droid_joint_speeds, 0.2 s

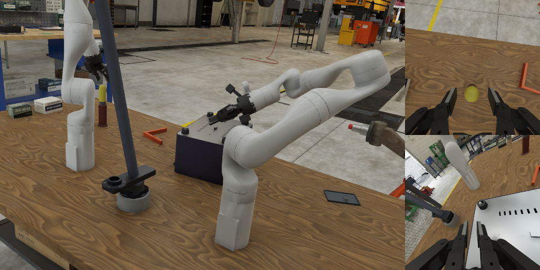R joints -29 63 -71 100 -2 64 66, 339 -59 226, -59 65 -48, 79 35 -50, 15. L joints -38 11 19 117 -42 39 77, 406 618 239, 49 8 -87, 16 -99 0, 57. Camera -730 -706 627, 79 51 -35, 57 -82 10

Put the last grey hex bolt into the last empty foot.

[-0.05, -0.24, 0.23, -0.04, -0.12, 0.15, -0.46, 0.82, 0.00, 0.00, 0.00, 0.00, 0.00, 0.00, 0.00, 0.34]
